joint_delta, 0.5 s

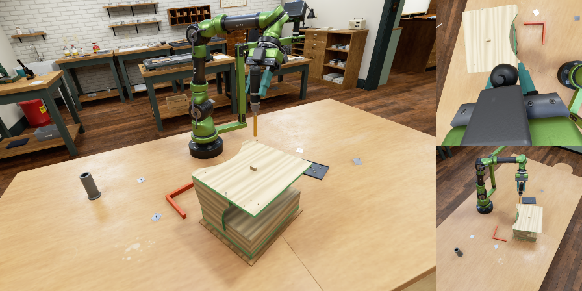R joints -39 2 -7 87 -69 113 56, 348 90 1133, 26 -46 -85, -88 -48 -1, 36. Camera 957 -238 1350, -83 26 -50, 35 93 -9

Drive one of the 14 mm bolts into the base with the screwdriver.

R506509497501515474515490
